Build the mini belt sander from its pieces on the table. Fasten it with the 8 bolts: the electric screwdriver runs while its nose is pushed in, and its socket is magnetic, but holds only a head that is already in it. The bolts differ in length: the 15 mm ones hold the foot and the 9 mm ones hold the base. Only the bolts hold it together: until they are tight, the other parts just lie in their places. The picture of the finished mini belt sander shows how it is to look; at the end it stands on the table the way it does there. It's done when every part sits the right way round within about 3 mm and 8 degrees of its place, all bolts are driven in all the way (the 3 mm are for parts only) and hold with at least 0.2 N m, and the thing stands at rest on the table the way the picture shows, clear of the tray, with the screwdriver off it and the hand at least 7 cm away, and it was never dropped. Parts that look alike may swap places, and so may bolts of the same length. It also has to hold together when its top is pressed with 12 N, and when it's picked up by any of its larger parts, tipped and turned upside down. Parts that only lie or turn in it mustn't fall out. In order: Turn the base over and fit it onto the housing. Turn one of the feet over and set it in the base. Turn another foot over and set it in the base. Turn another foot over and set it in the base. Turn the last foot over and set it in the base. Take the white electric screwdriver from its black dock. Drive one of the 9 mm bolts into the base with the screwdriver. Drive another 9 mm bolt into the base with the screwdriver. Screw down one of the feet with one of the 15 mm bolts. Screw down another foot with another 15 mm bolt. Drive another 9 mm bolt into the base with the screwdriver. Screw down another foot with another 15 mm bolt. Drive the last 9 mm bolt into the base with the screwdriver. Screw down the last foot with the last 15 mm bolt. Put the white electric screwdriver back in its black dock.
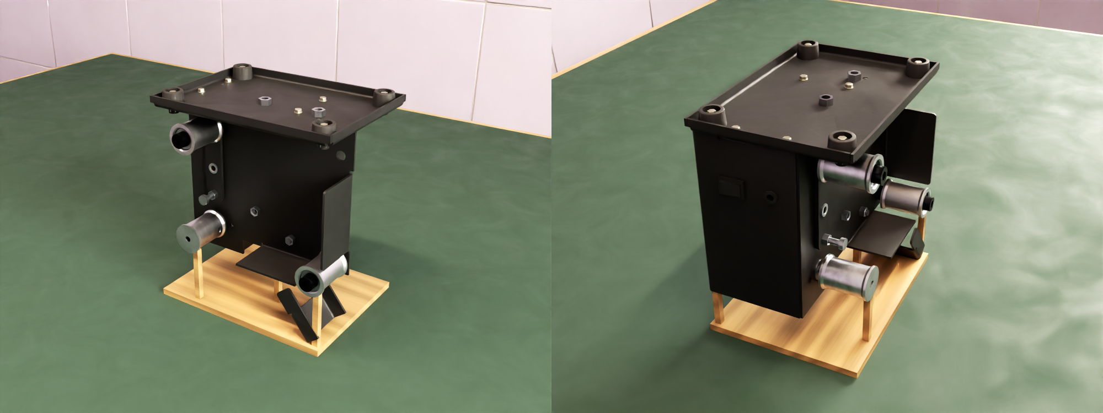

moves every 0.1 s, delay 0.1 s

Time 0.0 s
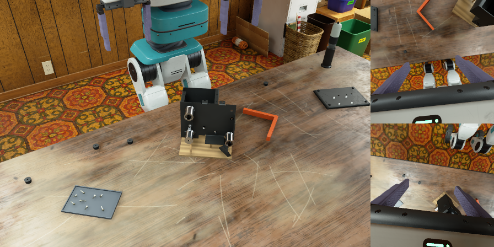C538 R459623510499600501586500551128e394562546 L553626544500600501414501448128e596568604

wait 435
R499500500 L499500500 B500500497
R496500501500501500500 L497500498500501500500 B500500490
R492500502500502500500 L494500496500502500500 B500500483
R488500503500503500500 L491500494500503500500 B500500475
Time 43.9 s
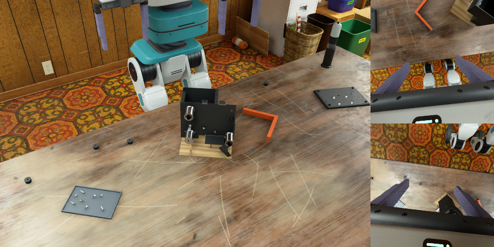C538 R454623511499600501588500547128e390563549 L549626541500600501412500452128e594568600

R486500504500503500500 L490500493500503500500 B500500468
R486500505500503500500 L489500494500503500500 B500500461
R487500505500503500500 L489500495500503500500 B500500455
R488500505500503500500 L490500495500503500500 B500500449
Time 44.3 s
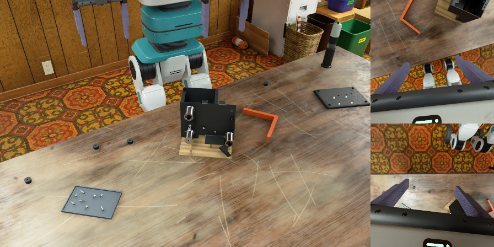C538 R437623517500600501594500535128e380567560 L536625534500600501406500465128e588569589

R489500506501503500500 L490500495500503500500 B500500444
R490500506500503501500 L490500497499503500500 B500500438
R490500506500502501500 L491500498499502500500 B500500433
R491500506500502500500 L491500498500502500500 B500500429
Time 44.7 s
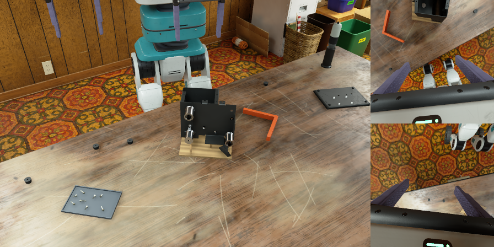C538 R410623533500600501600500510128e362574589 L509626525500600501401500490128e571569566

R493500505500502500500 L492500498500502500500 B500500426
R494500505501502501500 L493500499500502500500 B500500423
R496500506 L495500501 B500500421
R497500505500501500500e497510500 L496500501499501500500 B500500419
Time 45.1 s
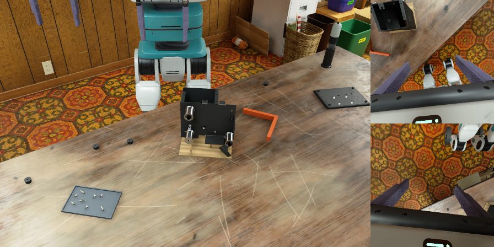C538 R389623554500600501599500486128e355577613 L484626523501600501401501513128e555569552

R498500503500501500500 L496500500 B500500418
R498500503 L497500500500501500500 B500500418
B500500419
B500500420
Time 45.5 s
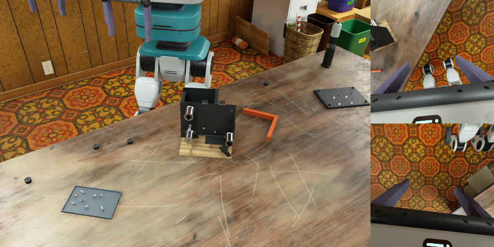C538 R370623587501600501591500458128e354581656 L452626529501600500409501541128e525569536

R500500499 B500500421
R501500498e500498497 L502499500 B500500423
R501499496 L503499499500499501500 B500500427
R501499494500499500500 L504500497500498501500 B500500431
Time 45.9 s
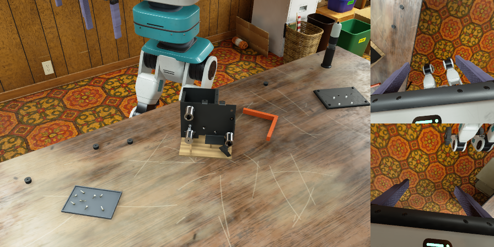C538 R363623612501600501580500440128e361580680 L431626539501600500420501559128e507569531

R502500493500498500500 L505500496500498500500 B500500435
R501500493500498500500 L506500496500498500500 B500500440
R500500491500498500500 L506500495500498500500e508496497 B500500445
R500500490500498500500 L507500494500498500500 B500500451
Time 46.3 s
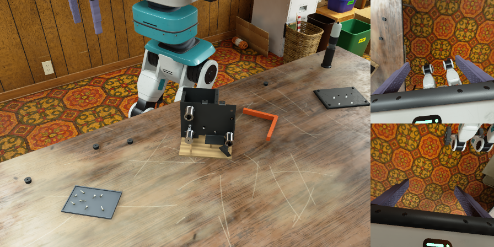C538 R361623633501600501569500427128e373577703 L416626550501600500430500572128e488569527

R500500489500497500500 L508500493500498500500 B500500457
R500500488500497500500 L508501493500497500500 B500500464
R500500487500497500500 L507500492500497500500 B500500471
R499499486500497501500 L508500491500497500500 B500500478
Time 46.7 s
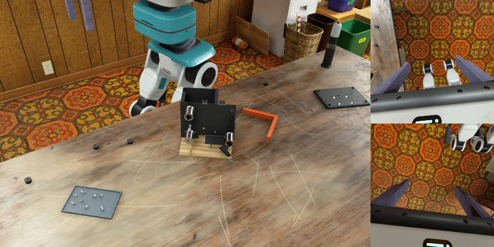C538 R362623645501600501562500422128e385570715 L409625557501600500437501578128e476568526

R498499486500497501500 L509500491500497500500 B500500485
R499500486500497500500 L509500491500497500500 B500500493
R499500485500497500500 L509500491500497500500 B501500500
R499500484500496500500e499485486 L509500490500496500500 B503500508
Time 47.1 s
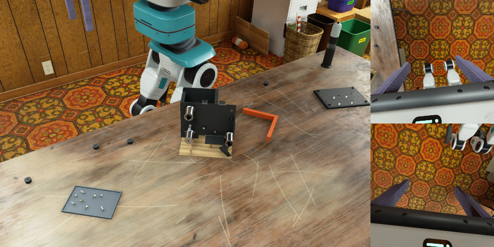C538 R362623643501600501563500423128e387565714 L410626556501600500436501577128e476569523

R499500484500496500500 L509500490500496500500 B506500517
R499500484500497500500 L510500490500497500500 B508500525
R499500484500497500500 L510501490500497499500 B511500533
R500500484500497500500 L510500491500496499500 B514501540
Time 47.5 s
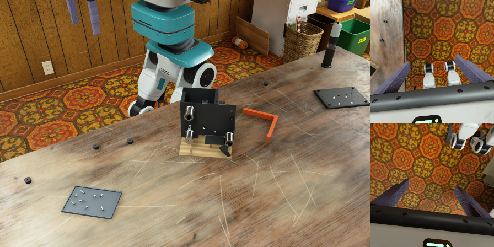C538 R359623624501600502573501432128e378558696 L418625543501600499426501568128e488569517

R501500484499496500500 L510500492501496500500 B517501547
R502500485499496500500 L510500493501497500500 B518501553
R502500487500497500500 L510500494500497500500 B520501559
R502500489500498500500 L509500495500497500500 B522501565
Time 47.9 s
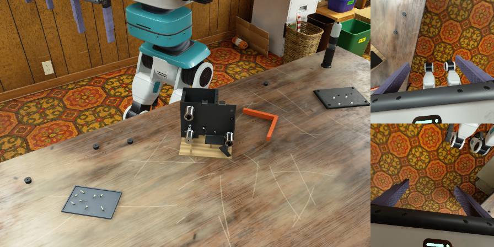C538 R358623595501600501584500446128e367556674 L431626528501600500415500553128e501569512

R503500489500498500500 L509500495500498500500 B524501570
R503500490500497500500 L508500497500498500500e508497500 B525502574
R503500491 L507500498500498500500 B527502576
R504500493499499500500 L507500499500498499500 B527502579
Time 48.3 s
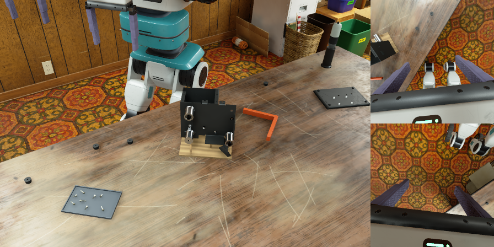C538 R364623556500600502595500470128e355554635 L452625509500600500405500530128e523569509

R503500495499499500500 L505501499 B527502580
R502499497 L504500500500499500500 B528502581
R502499498500499500500 B528502581
L501500499 B527502580
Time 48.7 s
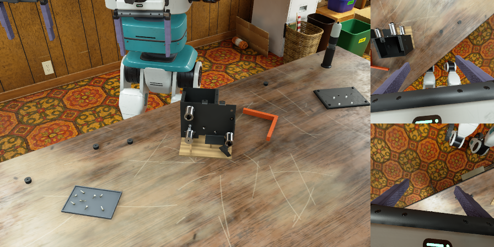C538 R383623512500600502600500499128e352553580 L481626493500600500400500500128e552569515

R499501501 L500500500 B527502578
R498500503499501500500 L498499500 B526502575
R497500503 L496500499500501500500 B525502572
R495500504500501500500 L495500499500502500500 B523502568
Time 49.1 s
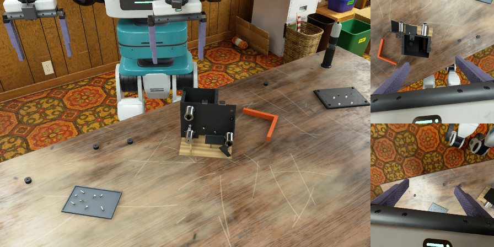C538 R406623483500600501598500522128e360554542 L505626486500600500403500477128e569569524

R494500504500502500500 L494500499500502500500 B521501563
R493499505 L493500498500502500500 B519501557
R490500505500502500500 L492500497500502500500 B517501550
R489500505500503500500 L491500496500503500500 B515500543
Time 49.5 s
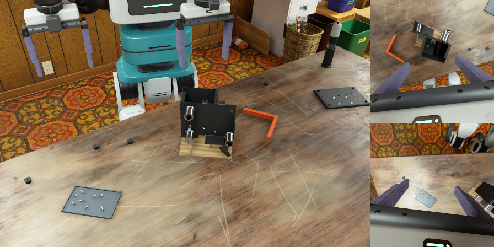C538 R422623467499600501594500535128e367555522 L521626484500600501406500465128e577569530

R489500505500503500500 L490499496500503499500 B513500537
R487500506500503500500 L489499496500503499500 B510500530
R487500506500503500500 L489500495500503500500 B507500521
R487500506500504500500 L489500494500503500500 B505500513
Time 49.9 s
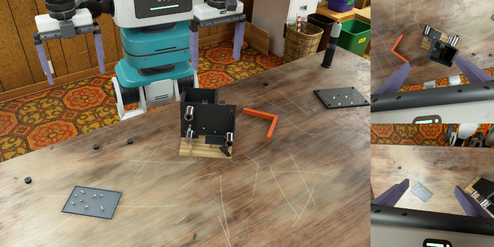C538 R431623459499600501591500541128e372557507 L528626482500600501409501459128e581569534

R485500506500504500500 L488499494499504500500
R486500506500503500500 L488500494499504500500
R489500505500503500500 L491500496500502500500
R494499503 L495500498500501500500
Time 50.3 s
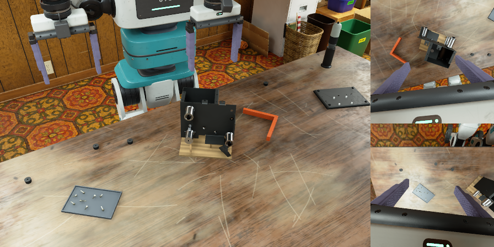C538 R427623460500600501593500536128e368561507 L525625479501600501407501463128e577569531

R498500501
R499500500 L499500499
hold
hold
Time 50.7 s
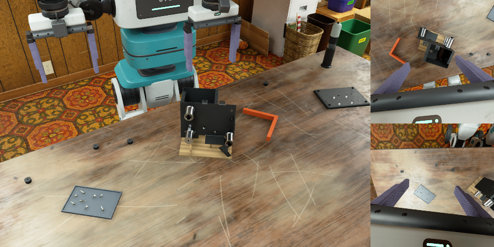C538 R426623461499600501593500536128e368561507 L524625479500600500407501463128e577569531

hold
hold
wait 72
R498500500501502499500
R496500500502504496500
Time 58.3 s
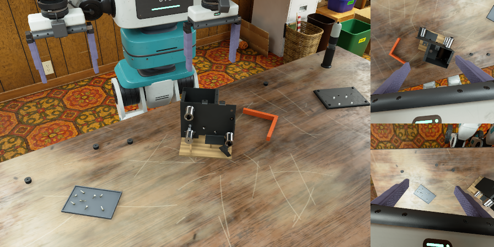C538 R426623461500600502594500535128e367562507 L524625479500600500407501463128e577569531

R495500500502506494500e491508506
R493501500503507493500
R493501499505509490500e488512507
R492502499506511488500e487515509
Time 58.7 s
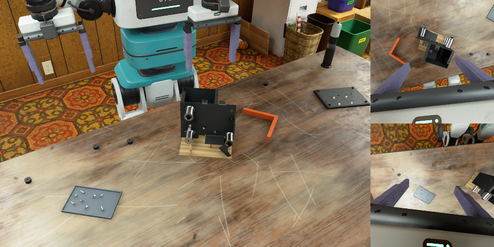C538 R423623460512599507596487524128e363567510 L524625479500600500407500463128e577569531

R493503499507512486500e486520509
R495504499509512484500e485525507
R497505499510512482500e486528506
R500507498511512481500e487532505
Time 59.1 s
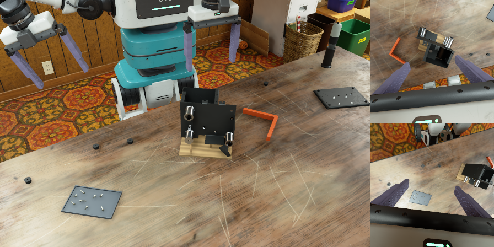C538 R421625460538591515592461503128e356578514 L524625479500600500407500463128e577569531

R504507497512511479500e489536501
R508507495513509478500
R514507494513507477500e497540494
R519507493514506477500e501540490
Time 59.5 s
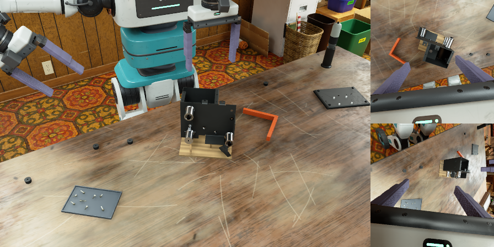C538 R423627458565573522576437483128e353590513 L524625479500600500407500463128e577568531

R524504492515504478500e506540485
R529503491516502479500e511538480
R536501491515499479500e517534476
R540499490515497481500e521531473
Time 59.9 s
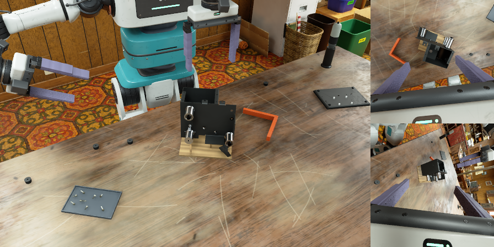C538 R437629454587536534547421461128e358612504 L524626479500600501407501463128e577569531

R542497491514496484500e525524471
R545495492513494487500e528519470
R547493494512493489500e531512469
R548490495511493491500e533506470
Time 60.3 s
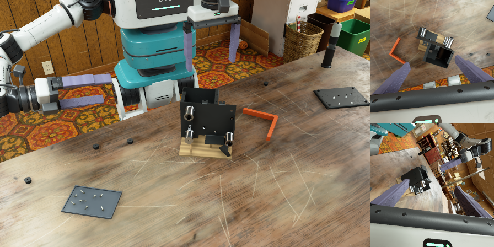C538 R454627451589511545536422449128e367620494 L524626479501600500407501463128e577569531

R547489497509492494500e534500472
R545489499508492497500e534496473
R543489500506493499500e532492477
R539488502504494500500e530489480
